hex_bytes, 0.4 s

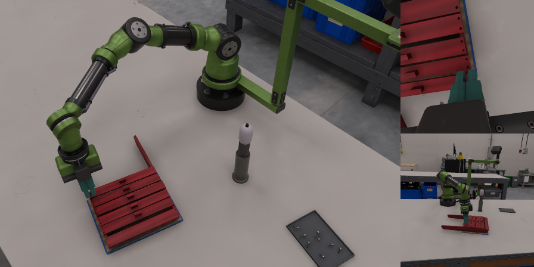R -288 835 584, 7 99 -12, -89 1 -46, 5. Camera 910, 0 73 68, 100 0 0

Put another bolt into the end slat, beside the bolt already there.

802819823800800800FFB
